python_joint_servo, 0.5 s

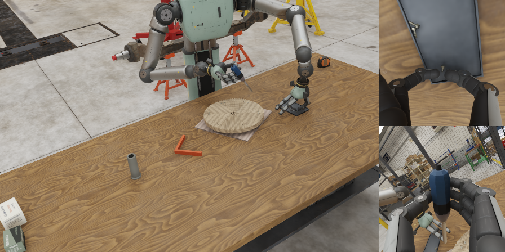R joints 7 30 -46 124 21 -14 139, 563 -16 1036, 86 49 15, 50 -71 -50, 25, tips 0 -23 145, 23 20 147, 0 19 146, -23 19 146. L joints 84 31 -113 59 -66 16 28, 616 288 773, -8 -11 -99, 4 99 -11, 7, tips 0 13 129, 23 -103 129, 0 -11 131, -23 -102 129. Torso joints 722. Base. Camera 2112 -591 1801, -83 17 -53, 27 96 -11
right.servo_j([0.117, 0.530, -0.794, 2.157, 0.360, -0.252, 2.430])
right.gripper.move(0.025)
right.move_thumb(0.000, -0.023, 0.145)
right.move_index(0.023, 0.020, 0.147)
right.move_middle(0.000, 0.019, 0.146)
right.move_ring(-0.023, 0.019, 0.146)
left.servo_j([1.472, 0.540, -1.972, 1.022, -1.143, 0.286, 0.492])
left.gripper.move(0.007)
left.move_thumb(0.000, 0.013, 0.129)
left.move_index(0.023, -0.103, 0.129)
left.move_middle(0.000, -0.011, 0.131)
left.move_ring(-0.023, -0.102, 0.129)
torso.move(0.722)
base.move(0.000, 0.000, 0.000)

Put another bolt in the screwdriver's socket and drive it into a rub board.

right.gripper.move(0.010)
right.move_thumb(0.000, 0.008, 0.130)
right.move_index(0.023, 0.002, 0.140)
right.move_middle(0.000, 0.000, 0.139)
right.move_ring(-0.023, 0.000, 0.138)
left.servo_j([1.460, 0.519, -1.988, 0.990, -1.131, 0.299, 0.445])
left.move_index(0.023, -0.103, 0.128)
left.move_ring(-0.023, -0.103, 0.129)
